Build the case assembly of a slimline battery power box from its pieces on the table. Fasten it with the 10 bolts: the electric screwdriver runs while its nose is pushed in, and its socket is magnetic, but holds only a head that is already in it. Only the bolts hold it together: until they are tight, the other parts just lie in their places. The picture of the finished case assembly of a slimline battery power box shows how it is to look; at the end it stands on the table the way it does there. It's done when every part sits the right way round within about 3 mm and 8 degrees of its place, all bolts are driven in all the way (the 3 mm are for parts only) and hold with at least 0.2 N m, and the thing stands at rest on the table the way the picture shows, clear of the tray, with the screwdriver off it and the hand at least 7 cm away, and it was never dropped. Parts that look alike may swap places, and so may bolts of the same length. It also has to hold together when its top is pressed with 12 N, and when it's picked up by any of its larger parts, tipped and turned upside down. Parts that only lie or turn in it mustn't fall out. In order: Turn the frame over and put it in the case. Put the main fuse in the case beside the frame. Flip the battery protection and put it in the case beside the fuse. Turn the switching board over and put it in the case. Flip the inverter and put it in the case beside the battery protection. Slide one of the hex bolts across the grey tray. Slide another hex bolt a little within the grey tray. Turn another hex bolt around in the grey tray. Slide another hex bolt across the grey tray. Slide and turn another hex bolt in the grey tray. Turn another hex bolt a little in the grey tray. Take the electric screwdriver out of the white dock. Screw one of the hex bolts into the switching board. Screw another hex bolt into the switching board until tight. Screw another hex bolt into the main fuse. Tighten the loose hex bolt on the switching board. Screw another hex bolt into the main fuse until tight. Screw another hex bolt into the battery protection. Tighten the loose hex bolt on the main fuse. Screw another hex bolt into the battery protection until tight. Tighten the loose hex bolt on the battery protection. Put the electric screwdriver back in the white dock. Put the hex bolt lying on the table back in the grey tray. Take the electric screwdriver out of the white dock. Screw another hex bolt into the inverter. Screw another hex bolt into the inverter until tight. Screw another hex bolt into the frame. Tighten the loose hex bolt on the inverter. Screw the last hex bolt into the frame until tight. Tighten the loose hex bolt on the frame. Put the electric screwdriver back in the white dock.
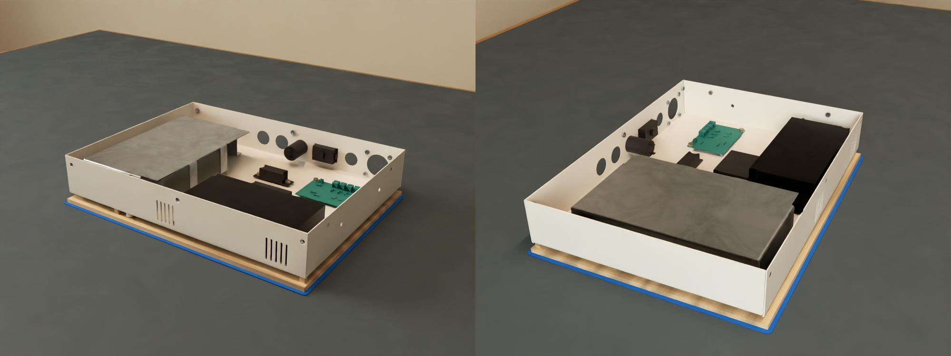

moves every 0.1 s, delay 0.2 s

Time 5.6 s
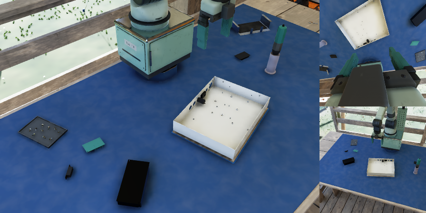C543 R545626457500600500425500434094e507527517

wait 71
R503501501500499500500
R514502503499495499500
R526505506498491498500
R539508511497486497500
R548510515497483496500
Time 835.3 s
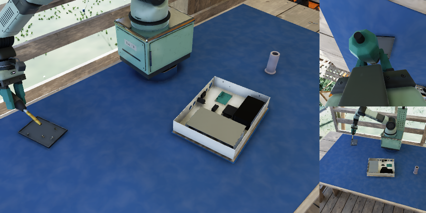C543 R380691453512590458543534584038e435585474

R498522505499503498500
R498514503
hold
hold
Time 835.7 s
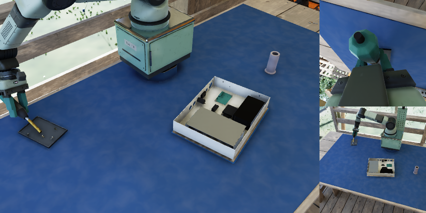C543 R378702455513588455548534581038e429594476

hold
hold
hold
hold
hold
hold
hold
hold
hold
hold
hold
hold
hold
hold
hold
hold
R500499500
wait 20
R501500499
R502502497
R503502496
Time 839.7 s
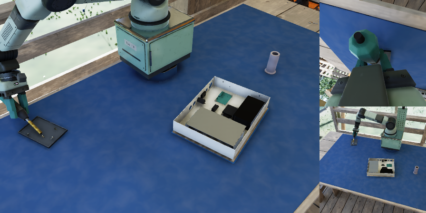C543 R378702455513589455548534581038e429594475

R502501496
R505499495
R510499492
R513498489
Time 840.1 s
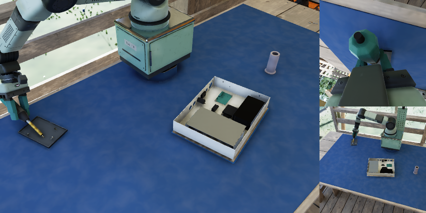C543 R379703454513588455548534581038e430594475

R513498489
R513498489
R513499490
R510499492
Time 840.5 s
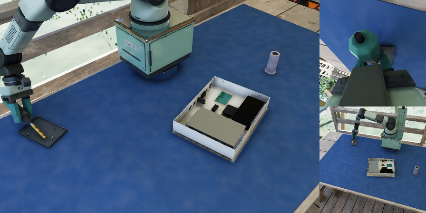C543 R384703449513589455548534581038e434592472

R507500495
hold
hold
R500499500
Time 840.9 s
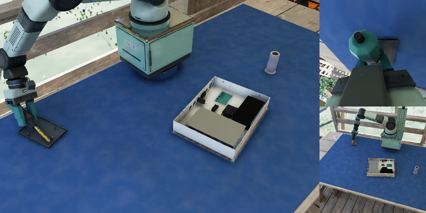C543 R388703447513589455548534581038e436591470

R498498502
R495497504
R492494506
R493495505
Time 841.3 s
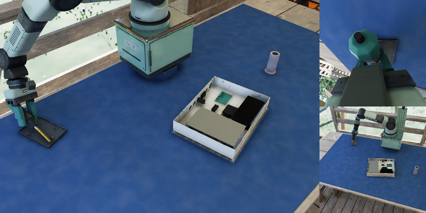C543 R387702447513589455548534581038e435591471

hold
hold
R500498500
hold
